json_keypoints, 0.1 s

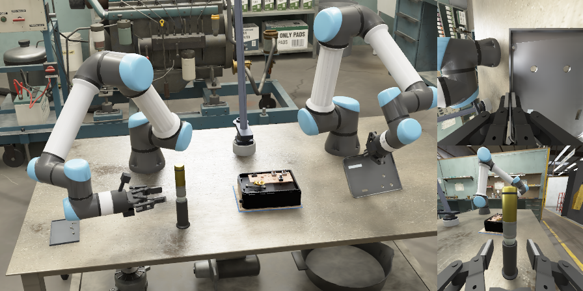R 548 -385 136, -17 99 -1, 99 17 0, 56. L 376 403 137, -76 -13 -63, 63 11 -77, 2. Camera 2127 -376 1045, -90 11 -43, 14 99 -3
{"right": {"points": [568.9, -502.9, 137.8, 510.9, -391.2, 136.5, 585.8, -378.1, 136.2]}, "left": {"points": [467.5, 418.6, 213.3, 383.0, 403.8, 128.6, 369.3, 401.5, 145.6]}}

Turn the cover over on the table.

{"right": {"points": [568.8, -503.0, 137.5, 510.8, -391.3, 136.5, 585.8, -378.3, 136.2]}, "left": {"points": [491.5, 418.6, 209.2, 395.6, 414.3, 136.5, 384.8, 413.9, 153.6]}}
